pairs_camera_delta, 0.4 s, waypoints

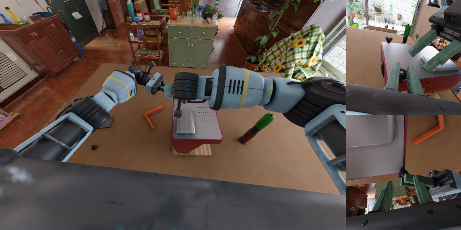R 14 -102 535, -11 -11 99, -99 12 -9, 42. L 1 -120 576, 91 41 -4, -36 74 -57, 15. Base. Camera 604, 0 -61 -79

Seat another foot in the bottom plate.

L: position x=-1 y=-4 z=-4 rotation rx=-0.1 ry=-0.7 rz=+0.3 | base forward=+0 left=+0 turn_left=+0.0
